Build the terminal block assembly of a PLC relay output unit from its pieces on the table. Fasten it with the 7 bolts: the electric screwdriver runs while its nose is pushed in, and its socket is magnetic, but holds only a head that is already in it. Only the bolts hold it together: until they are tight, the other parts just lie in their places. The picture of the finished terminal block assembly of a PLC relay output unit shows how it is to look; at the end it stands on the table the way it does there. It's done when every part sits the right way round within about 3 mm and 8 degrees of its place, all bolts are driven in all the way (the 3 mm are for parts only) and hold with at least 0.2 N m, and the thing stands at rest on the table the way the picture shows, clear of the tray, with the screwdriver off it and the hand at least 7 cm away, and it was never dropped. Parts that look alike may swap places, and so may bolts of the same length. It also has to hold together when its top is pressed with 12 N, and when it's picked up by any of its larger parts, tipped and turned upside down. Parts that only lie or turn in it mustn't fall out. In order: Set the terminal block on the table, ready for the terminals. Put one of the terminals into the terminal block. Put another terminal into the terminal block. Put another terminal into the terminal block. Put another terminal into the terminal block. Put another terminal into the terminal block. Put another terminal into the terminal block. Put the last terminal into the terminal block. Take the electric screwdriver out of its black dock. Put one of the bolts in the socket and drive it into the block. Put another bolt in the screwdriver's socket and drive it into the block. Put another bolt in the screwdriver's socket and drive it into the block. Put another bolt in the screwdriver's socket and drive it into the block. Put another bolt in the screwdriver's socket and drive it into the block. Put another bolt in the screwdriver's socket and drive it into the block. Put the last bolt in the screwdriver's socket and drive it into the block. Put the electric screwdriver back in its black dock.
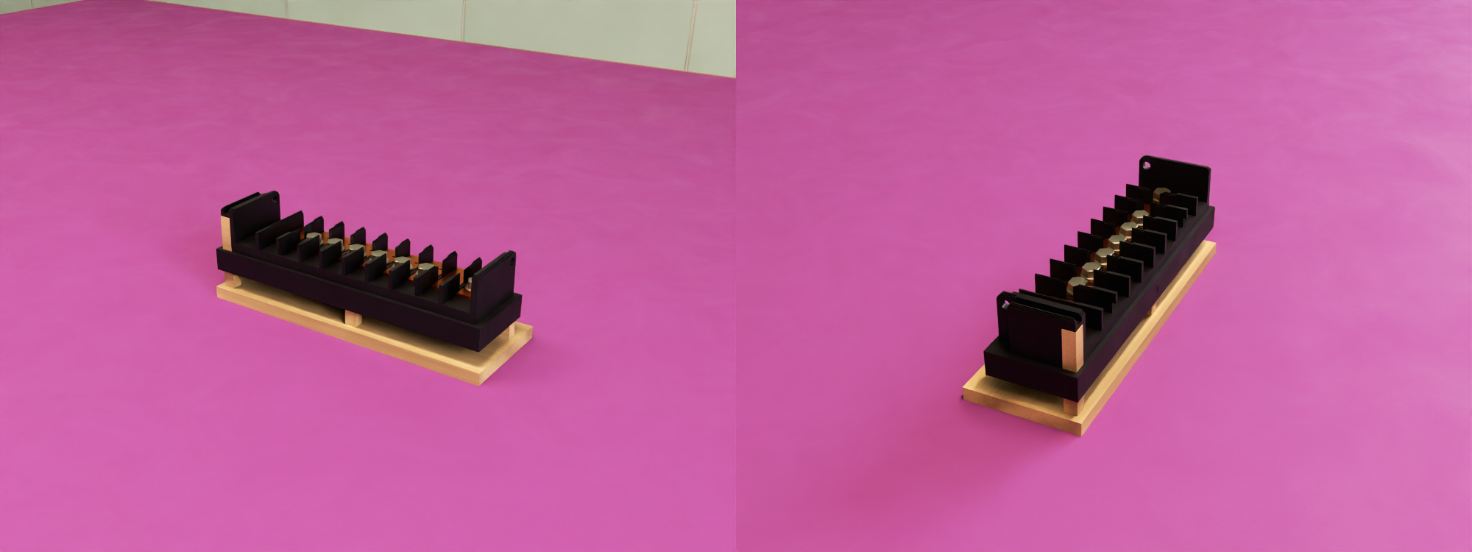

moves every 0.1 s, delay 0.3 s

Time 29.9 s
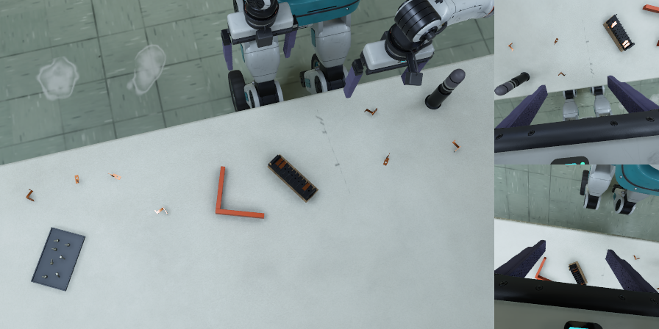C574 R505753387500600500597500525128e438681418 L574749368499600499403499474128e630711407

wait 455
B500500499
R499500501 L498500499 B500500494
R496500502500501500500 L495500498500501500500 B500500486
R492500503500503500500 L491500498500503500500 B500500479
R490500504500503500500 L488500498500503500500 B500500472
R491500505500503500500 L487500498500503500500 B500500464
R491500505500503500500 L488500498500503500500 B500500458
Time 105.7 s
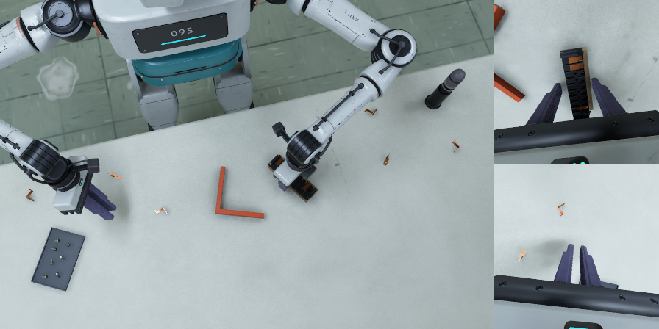C574 R414797302531591474491476403014e331736362 L531816329500600502569499573064e582740385

L500500500500500499460
L500500500500500499490
L500500500500500500490
L500500500500500500490
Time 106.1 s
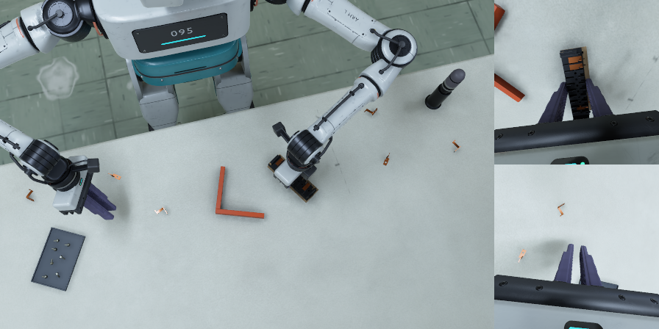C574 R414797302531591474491476403014e331736362 L531816329500600502569499573038e582740385

hold
L500500500
hold
hold
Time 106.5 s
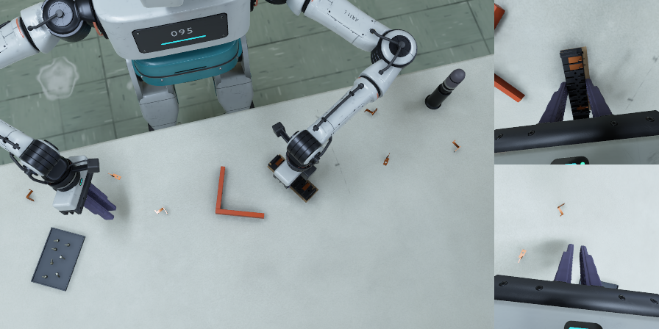C574 R414797302531591474491476403014e331737362 L531816329500600502569499573038e582740385

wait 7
L500499500
L500496500
L500491500
L500484499
L498480497500498500500
L493479492501495500500
L488482485502492499500
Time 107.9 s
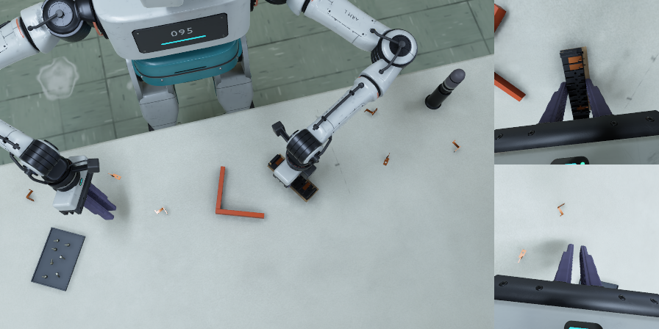C574 R414797302531591474491476403014e331737362 L531814329500600502569499573038e583739385

L482486476503488498500
L477489471503484498500
L474491469501482497500
L472494469500482497500e466494469
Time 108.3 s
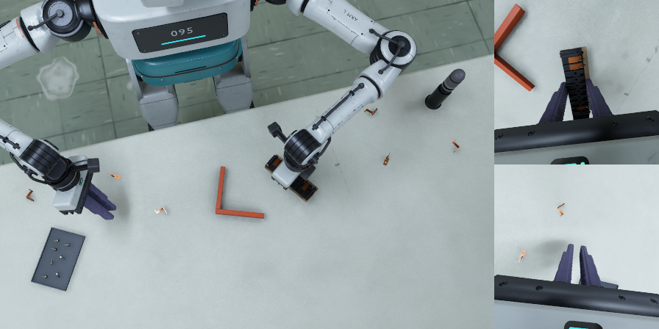C574 R414797302531591474491476403014e331737362 L526805323501600505559496581038e577736376

L471497469500482498500
L471499469499482499500
L471501468498482499500
L470502468498482499500
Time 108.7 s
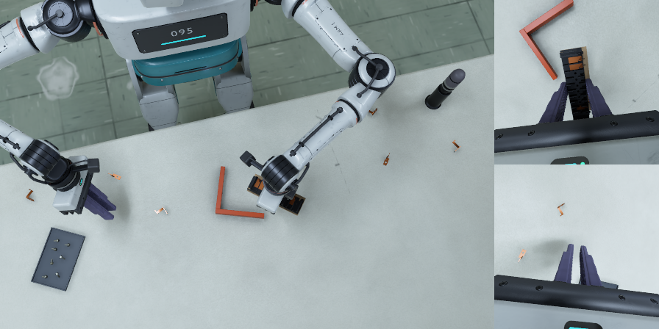C574 R414797302531591474491476403014e331736362 L516802310503600508537492592038e561735362

L468504467497482500500
L468506467496482501500
L468507469496482501500
L469509472496484501500
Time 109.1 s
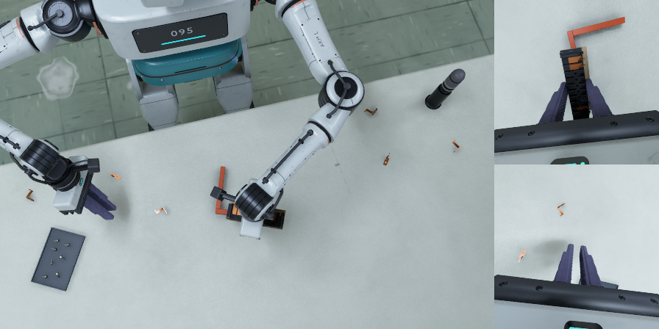C574 R414797302531591474491476403014e331736362 L501803295502600507506493600038e542735352

L474513477496487501500
L482516482496490501500
L490518489497494501500
L495518495
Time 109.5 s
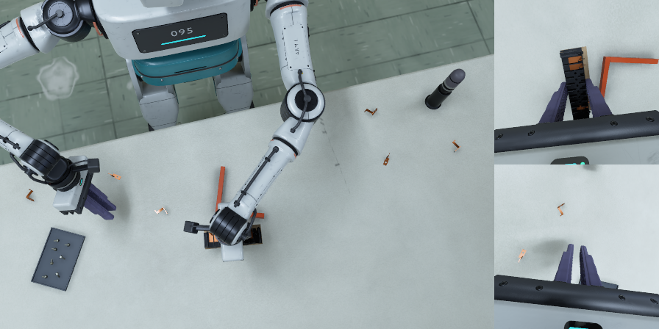C574 R414797302531591474491476403014e331736362 L488807283499600503482497598038e522737348

L498514498
L499509499
L500506500500500500500
L500503500
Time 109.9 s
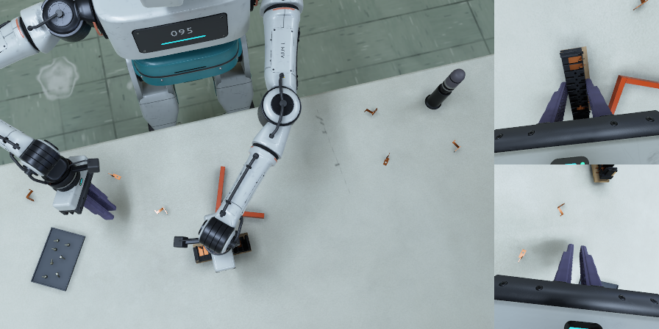C574 R414797302531591474491476403014e331736362 L485815280498600501476499597038e516741349

hold
L499500500500500500526
hold
hold
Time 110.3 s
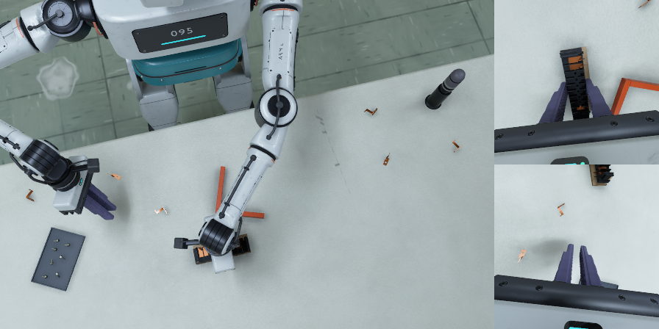C574 R414797302531591474491476403014e331736362 L485816280498600501476499597038e515741349

hold
hold
hold
hold
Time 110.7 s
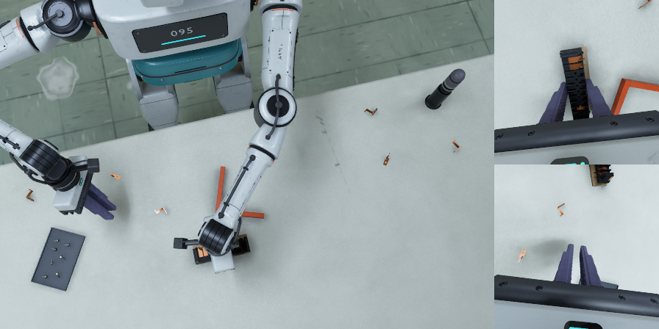C574 R414797302531591474491476403014e331736362 L485816280498600501476499597048e515741349

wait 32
R501501500500499501500
R503501500500495502500
R506502500499489504500
R510504500497482506500e508501486
